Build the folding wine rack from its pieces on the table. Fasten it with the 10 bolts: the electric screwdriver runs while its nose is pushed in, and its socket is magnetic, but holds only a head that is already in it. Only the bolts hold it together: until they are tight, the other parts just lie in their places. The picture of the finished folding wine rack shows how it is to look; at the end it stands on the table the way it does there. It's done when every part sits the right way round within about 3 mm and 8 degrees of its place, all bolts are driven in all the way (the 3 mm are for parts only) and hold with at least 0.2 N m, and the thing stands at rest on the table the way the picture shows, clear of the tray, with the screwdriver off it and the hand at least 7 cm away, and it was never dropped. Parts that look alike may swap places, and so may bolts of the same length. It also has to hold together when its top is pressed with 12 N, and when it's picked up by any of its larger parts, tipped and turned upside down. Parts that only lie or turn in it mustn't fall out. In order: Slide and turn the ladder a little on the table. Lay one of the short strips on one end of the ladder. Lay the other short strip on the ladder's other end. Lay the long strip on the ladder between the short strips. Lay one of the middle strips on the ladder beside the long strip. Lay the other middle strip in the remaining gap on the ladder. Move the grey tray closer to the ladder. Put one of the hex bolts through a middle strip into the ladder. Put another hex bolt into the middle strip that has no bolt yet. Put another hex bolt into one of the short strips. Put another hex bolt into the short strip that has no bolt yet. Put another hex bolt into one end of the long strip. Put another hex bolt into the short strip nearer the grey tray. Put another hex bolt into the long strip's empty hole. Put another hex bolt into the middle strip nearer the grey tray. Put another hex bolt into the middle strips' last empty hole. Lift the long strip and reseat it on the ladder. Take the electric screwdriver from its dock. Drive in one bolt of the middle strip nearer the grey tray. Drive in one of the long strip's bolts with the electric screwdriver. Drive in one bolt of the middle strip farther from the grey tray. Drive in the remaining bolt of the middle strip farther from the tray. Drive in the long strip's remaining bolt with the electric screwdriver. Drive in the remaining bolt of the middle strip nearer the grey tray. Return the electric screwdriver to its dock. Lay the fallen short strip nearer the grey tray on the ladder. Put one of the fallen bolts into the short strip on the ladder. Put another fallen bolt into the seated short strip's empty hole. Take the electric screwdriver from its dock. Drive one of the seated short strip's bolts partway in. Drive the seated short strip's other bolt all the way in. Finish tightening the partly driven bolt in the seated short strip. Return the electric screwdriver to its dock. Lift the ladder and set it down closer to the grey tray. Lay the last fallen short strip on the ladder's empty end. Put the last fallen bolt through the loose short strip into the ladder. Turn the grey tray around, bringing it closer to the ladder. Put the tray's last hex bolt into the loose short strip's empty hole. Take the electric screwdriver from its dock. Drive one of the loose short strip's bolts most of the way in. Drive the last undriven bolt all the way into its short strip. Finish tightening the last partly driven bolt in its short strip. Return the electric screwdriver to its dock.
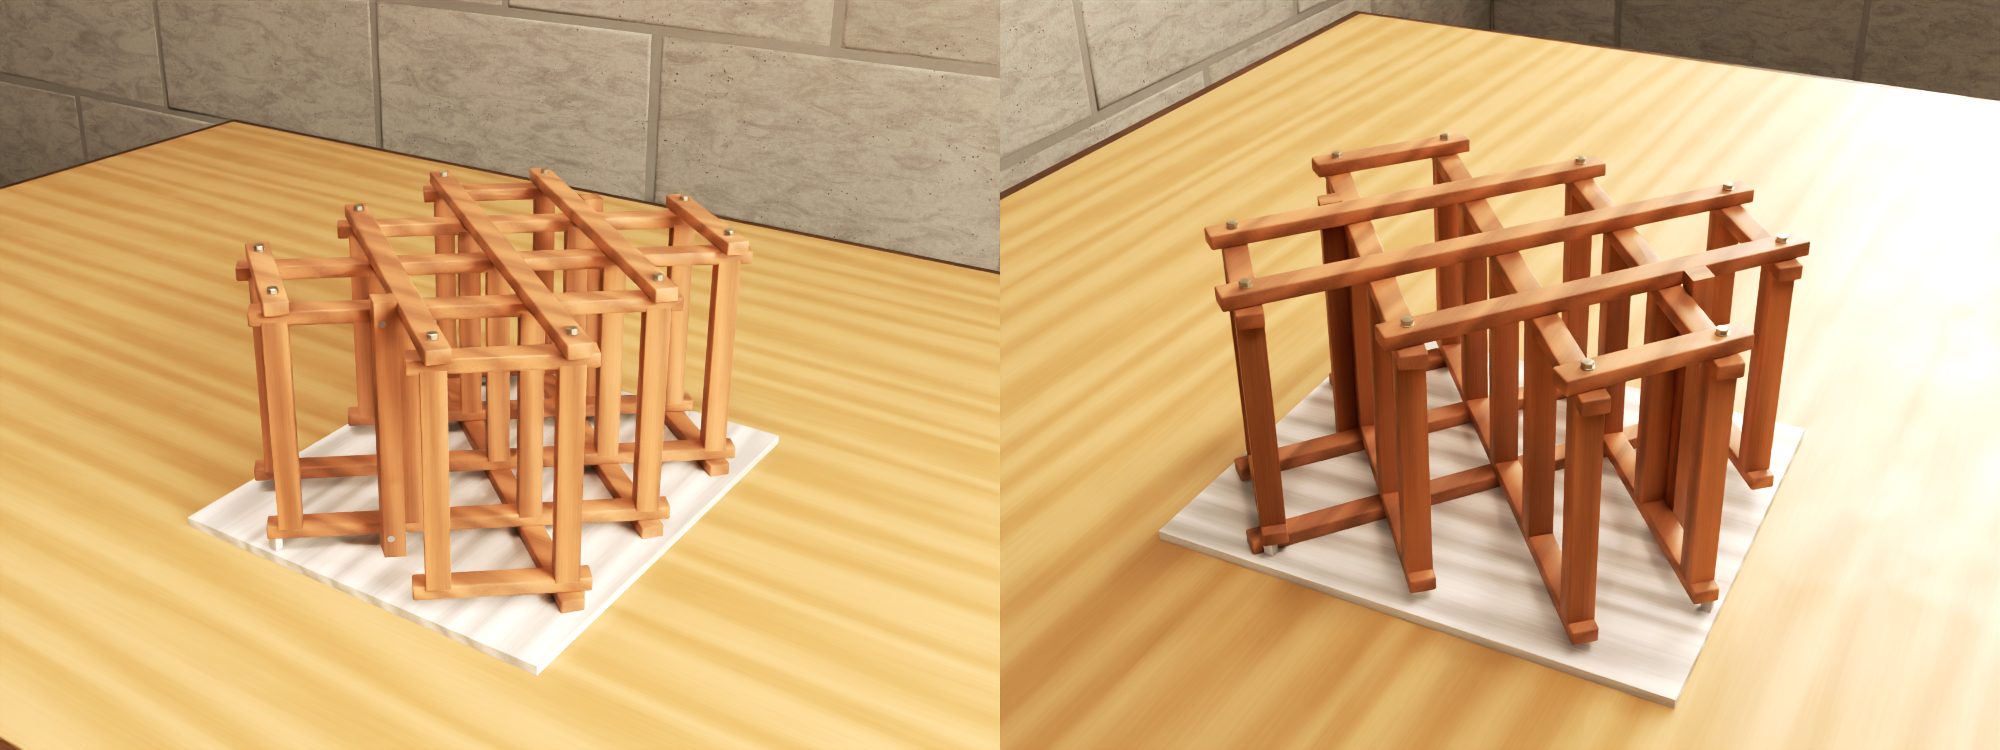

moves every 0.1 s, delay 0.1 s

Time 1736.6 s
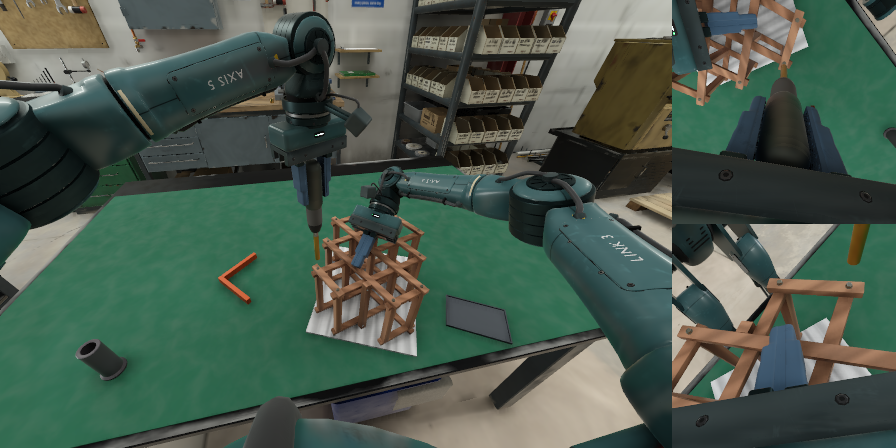C538 R510602341454556432417499555000e571547318 L489555343499600501424500435034e432520296 E488538

R502480503 L499491500
R504477505
R504477507
R504479506
R503484504
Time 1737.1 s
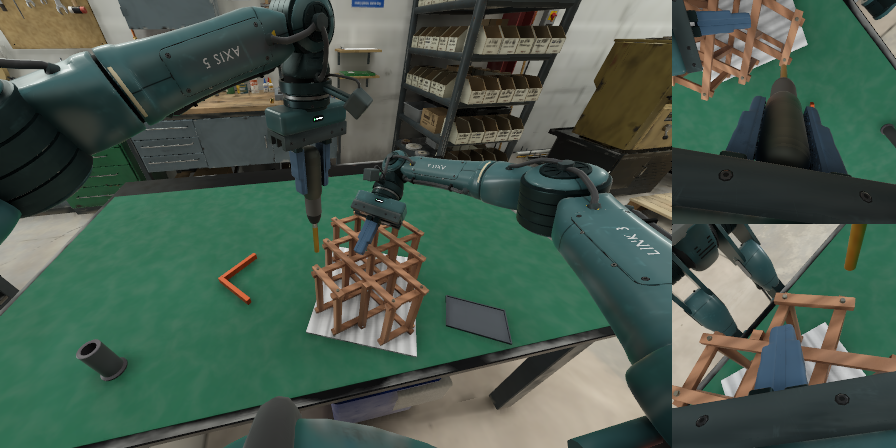C538 R512592343454557432417498556000e572543318 L488551343499600501424500435034e433517295 E488538

R502489503
hold
R500499500
hold
hold
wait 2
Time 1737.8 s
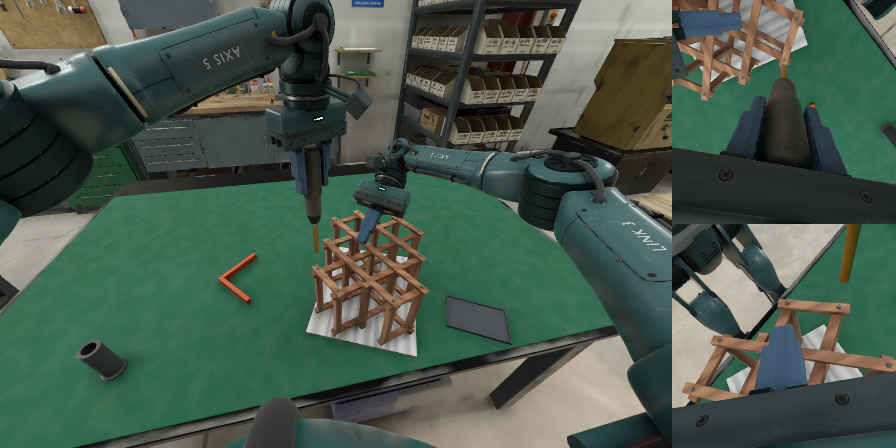C538 R512587345454557432417498556000e572541318 L488551343499600501424500435034e433517295 E488538

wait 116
E501500
E515502
E543505
E577508
E608511
L500499499 E627513
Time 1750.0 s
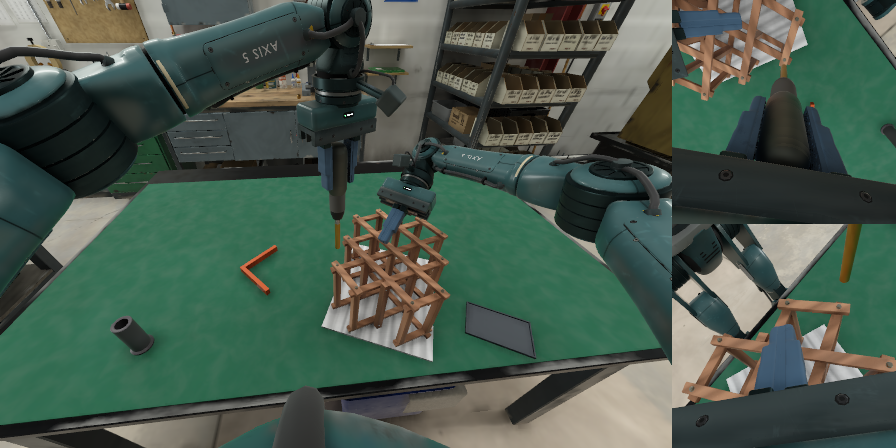C539 R529587342445557439425498567000e584540307 L505551343499600501416500446034e443516304 E497539

E630514
E618513
E591510
E555506
hold
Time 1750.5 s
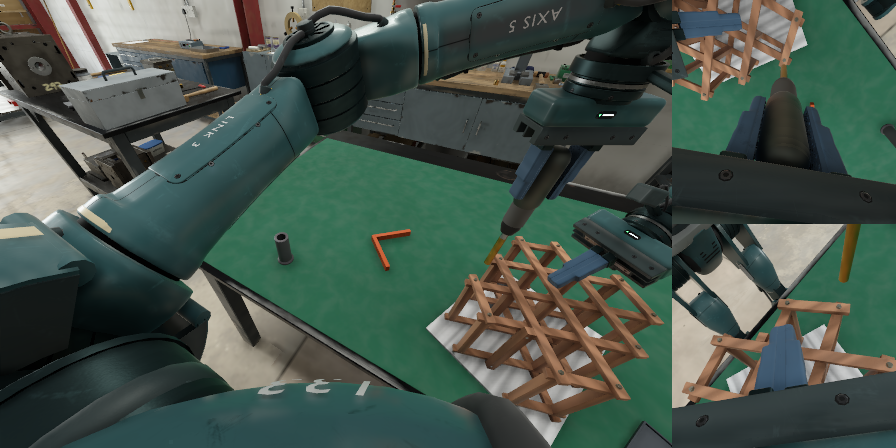C543 R590585301419557484479498598000e614539241 L572550317500600501400500506034e499515322 E533543

hold
hold
hold
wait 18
R501498500 L498499501500499500500
R503497500 L494500503500497500500
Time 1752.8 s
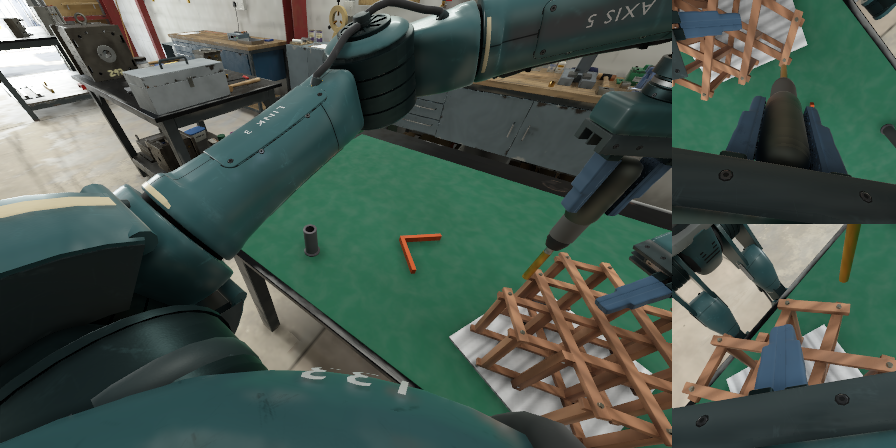C544 R597585293418557491488498599000e615539230 L579549310500600502401500515034e507515321 E538543

R507493498 L486502509500492500500
R512490493 L476505515500486500500
R517491483501500493500 L467507521500480500500
R521496471504499482500 L462508523500477500500
R523499461505499475500 L460507524500476500500
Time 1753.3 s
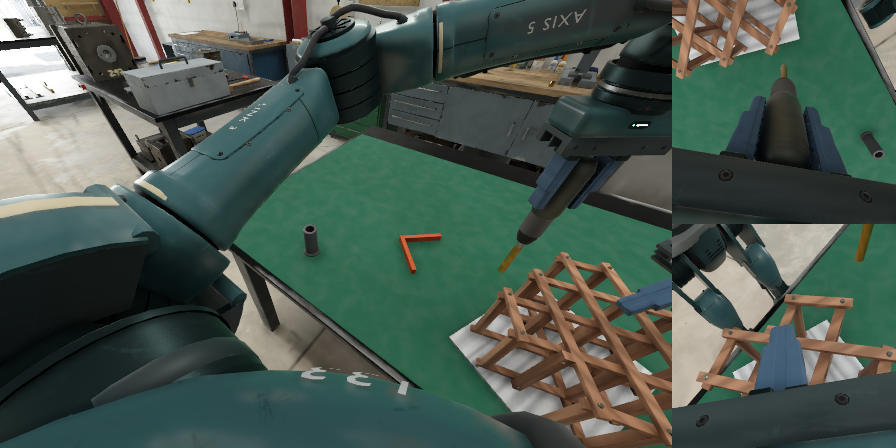C544 R602582289420560492488498599000e616536227 L570552316500600502400500496034e498516329 E538543

R524500456505499474500e511473443 L459507525500476501500e457502520
R524501455504498475500 L459507525500476501500
R525501454504498475500 L459507526500475500500
R526499453504498475500 L459508526500475500500
R525498453504498475500 L459509525500476500500
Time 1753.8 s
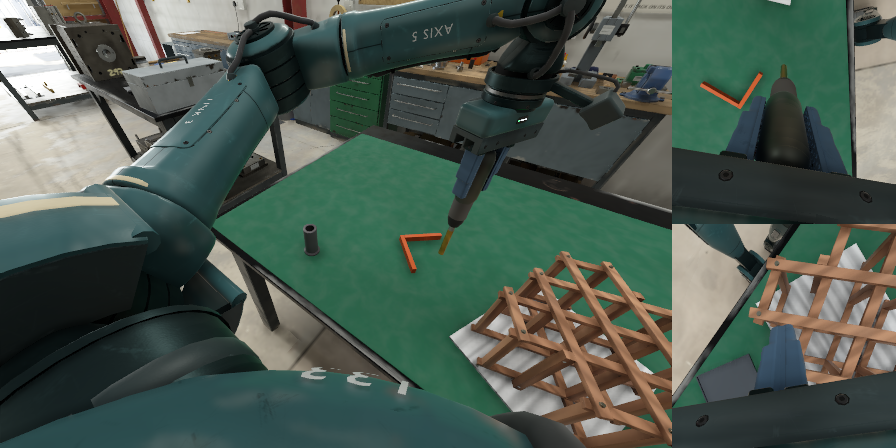C544 R614581267456590496485496599000e621524197 L548556330499600502412500452034e475518340 E538543

R524499456504498476500 L459509525500476501500
R522499460503498478500e491505453 L459509526500475501500
R516499469501499484500 L459509525500475500500
R510499480500499490500 L458509525500475500500
R505500490500499495500 L458509525500476501500
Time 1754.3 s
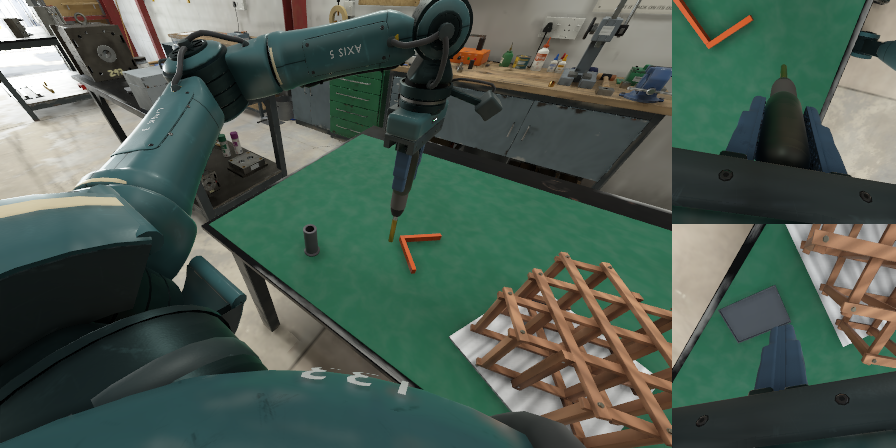C544 R626581245494600502480497598000e618526172 L526561344499600501442500418034e452523344 E538543

R502500497500500498500 L459509526500476501500
L459509526500476500500
L460508525500476500500
L460508525500476500500
L459508525500475501500e470505489
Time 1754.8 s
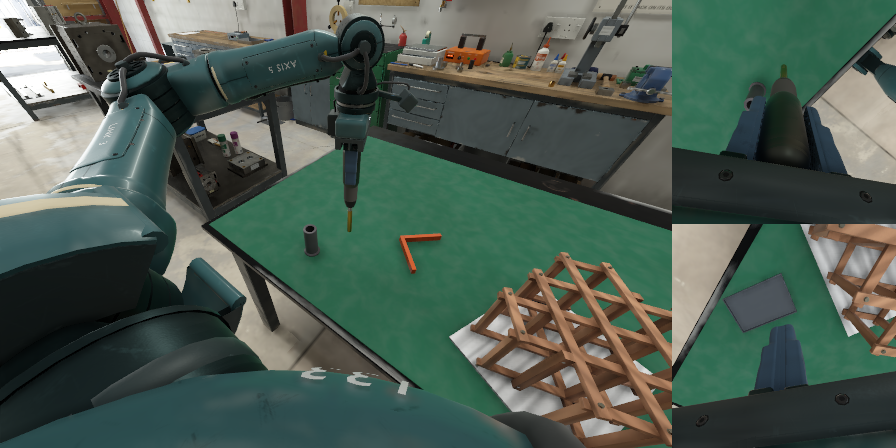C544 R627580243499600502480498598000e617527169 L504567357499600500484500401034e432528341 E538543

L460509524500472501500
L461509524501467500500
L466510521501474500500
L472511517500487500500
L482510511
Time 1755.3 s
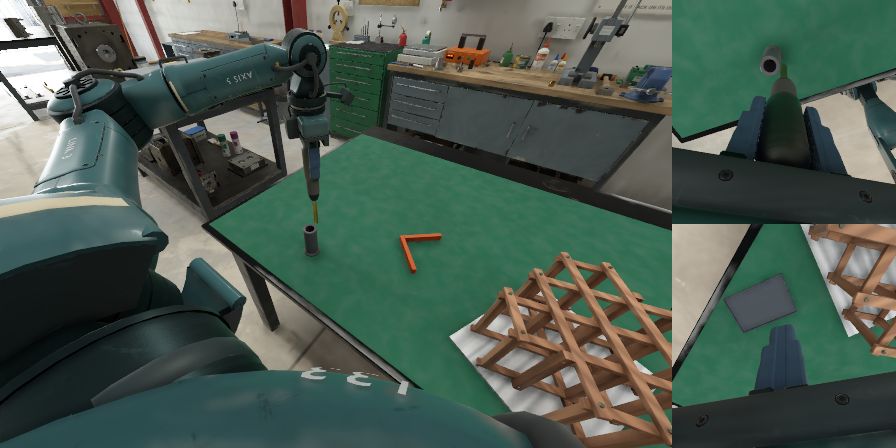C544 R627580243499600502480498598000e617527169 L484572370499600500534500406034e418531336 E538543

L492507505
L498503502
hold
hold
hold
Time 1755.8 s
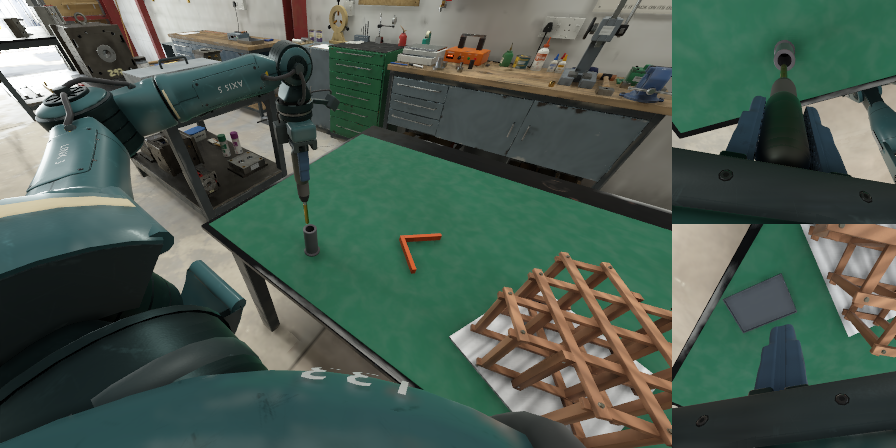C544 R627580243499600502480498598000e617527169 L479576373499600499536500407034e416533334 E538543

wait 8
L500500500
L501502500
L502508500
L503515500
L503521500
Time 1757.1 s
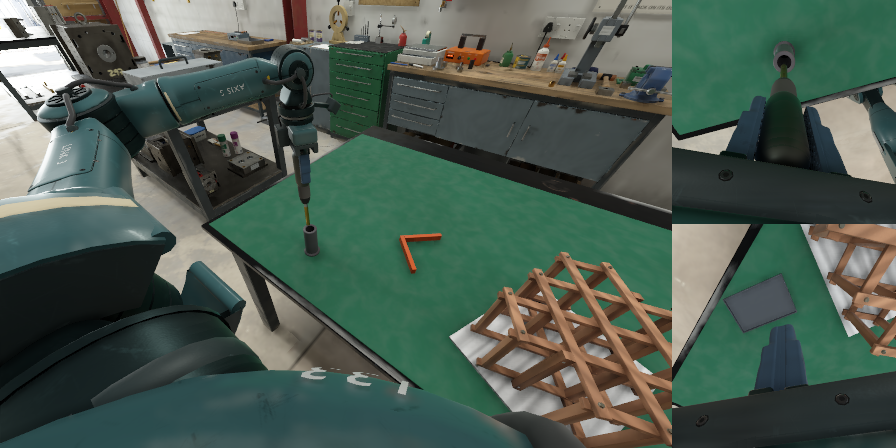C544 R627580243499600502480498598000e617527169 L479578373499600499536500407034e416533334 E538543

L502524500
L500526500
L499528499
L500526499
L501522500
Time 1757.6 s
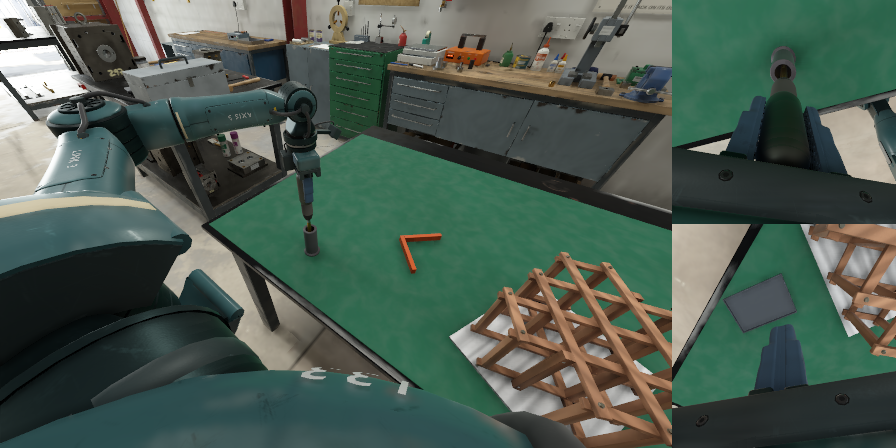C544 R627580243499600502480498598000e617527169 L480593373499600499536500407034e416537334 E538543

L501517500
L500513500
L500508500e501498500
L500503500
L500500500
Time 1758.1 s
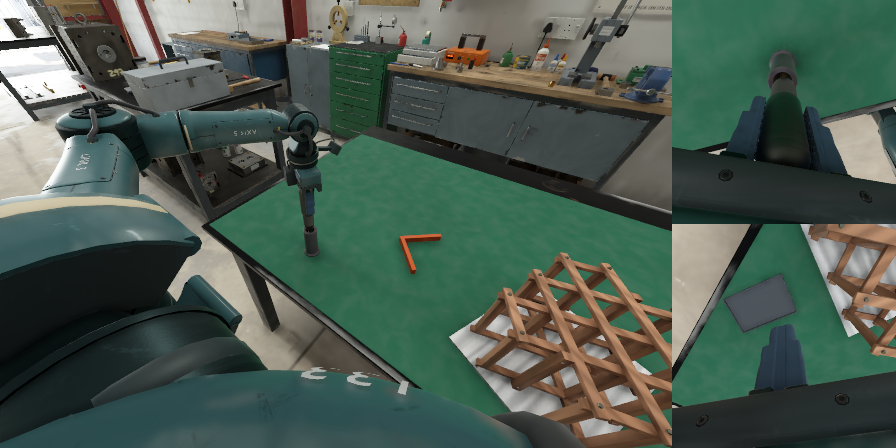C544 R627581243499600502480498598000e617528169 L480601373499600499536500407034e416539335 E538543

hold
hold
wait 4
L500501500
L500503500
L500504499
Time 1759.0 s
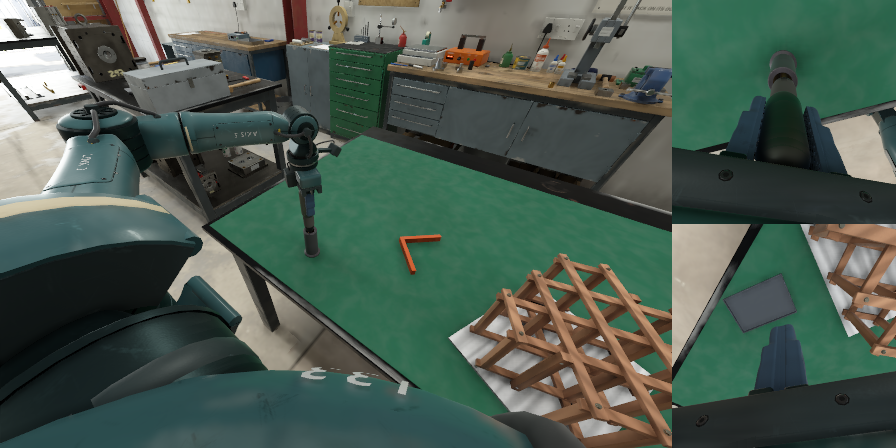C544 R627582243499600502480498598000e617528169 L480602373499600499536500407034e416539335 E538543

L500504499
L500504499
L500503500
L499504500
L499504499500500501500
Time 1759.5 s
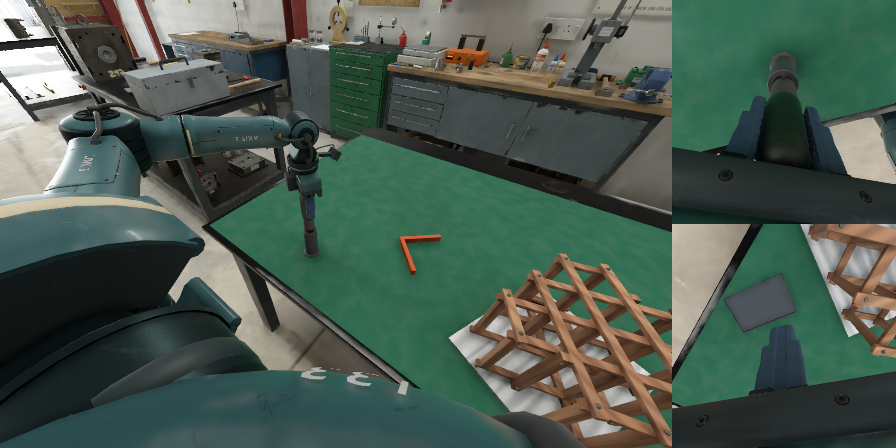C544 R627582243499600502480498598000e617528169 L480604373499600500536500407034e416540335 E538543

L499505499
L500499500500500500500
L499499499499500500500
hold
hold
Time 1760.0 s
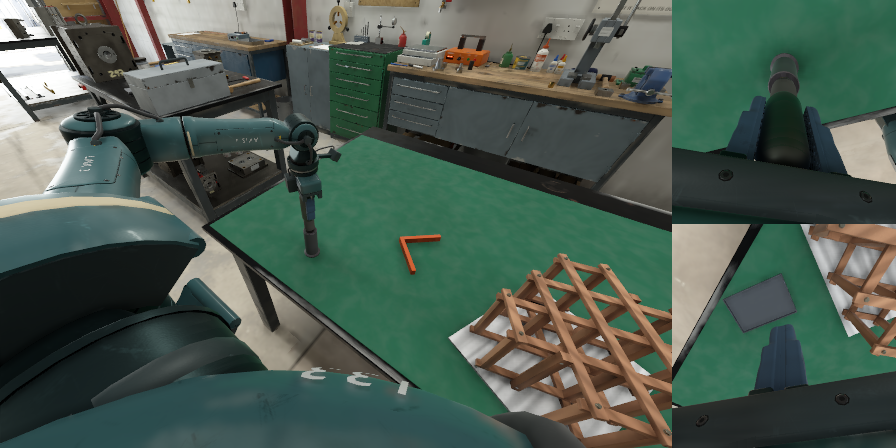C544 R627582243499600502480498598000e617528169 L480605374499600500536501407034e416540335 E538543

hold
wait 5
L499500499499500501528
hold
hold
hold
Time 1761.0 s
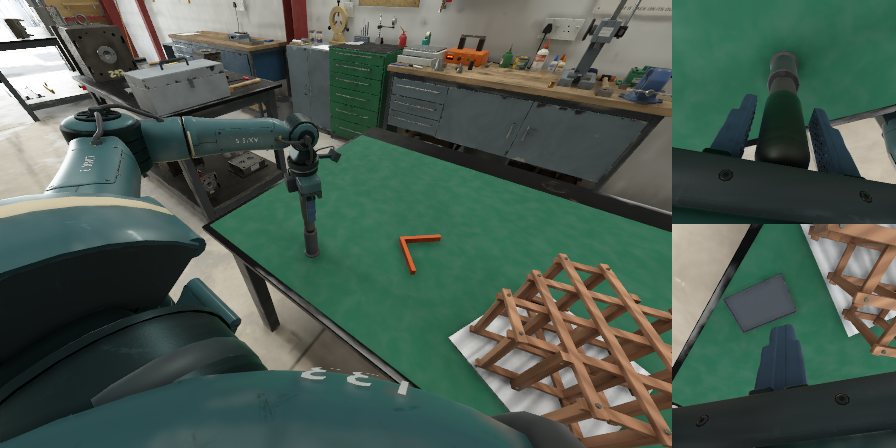C544 R627582243499600502480498598000e617528169 L480605373498600500536500407054e416540335 E538543

hold
hold
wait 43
R500500500500500500540
R502500499500500500540 L500498500
R506500499500500500540 L500495500
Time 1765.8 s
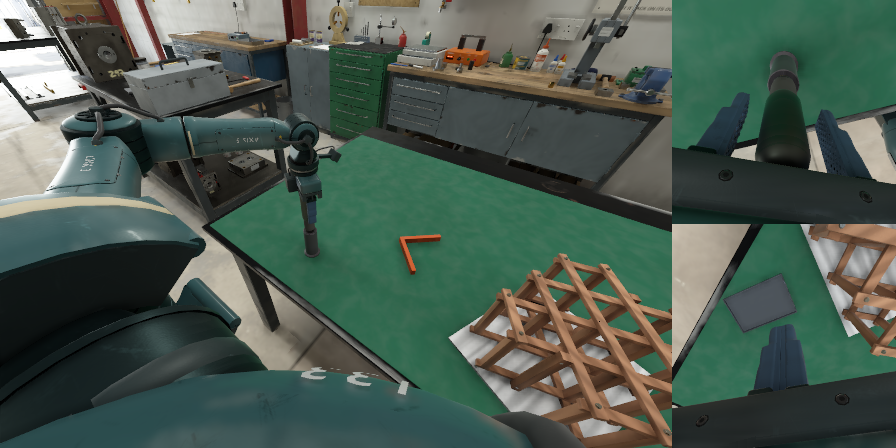C544 R627582243499600502480498598003e617528169 L480605373498600500536500407062e417540335 E538543

R514499496500500500540 L500488500
R522498494500500500540 L500481500
R528498492500500500532 L500475500
R529498492 L501472500
R522498494 L501471499
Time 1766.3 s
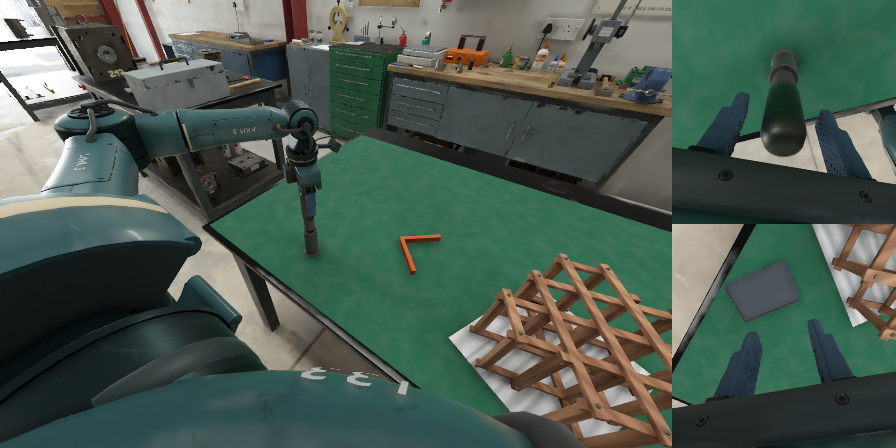C544 R634581241499600502480498598043e617528168 L480599373498600500536500407062e416538335 E538543

R514498496 L501471498
R507499498 L502474491
L504479483
L506485474500499500500
L507489468
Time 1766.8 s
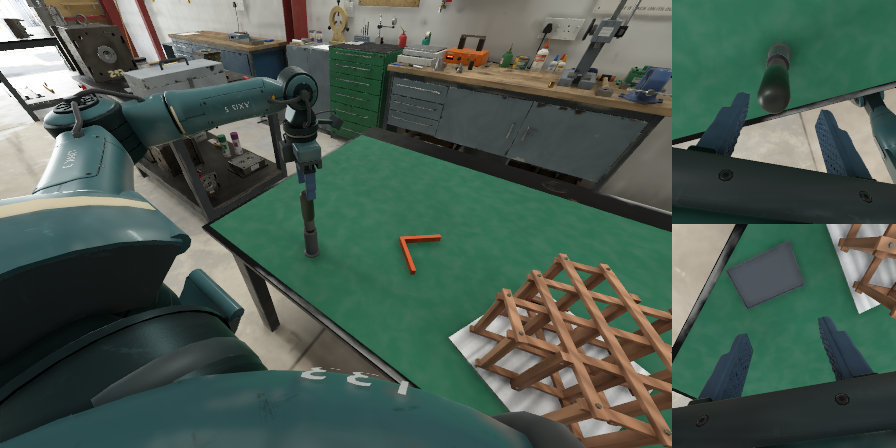C544 R643580238499600502480498598062e617528168 L481584370498600500536500407062e415536334 E538543

L506494472
L504498482
L502500491
hold
hold
